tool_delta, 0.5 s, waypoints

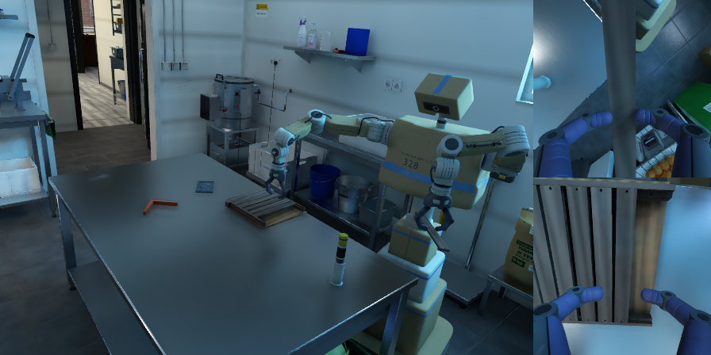R 96 792 1747, -1 100 0, 66 1 -75, 44, tips 0 -31 130, 0 30 131. L 620 641 1211, 1 100 1, 100 -1 -5, 25, tips 0 22 130, 0 -19 130. Base. Camera 894, 3 37 93, 100 -7 0

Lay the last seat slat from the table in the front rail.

R500502499500500500501t500500500i500500500 L499502500500500500485t500489495i500516492 B500491494
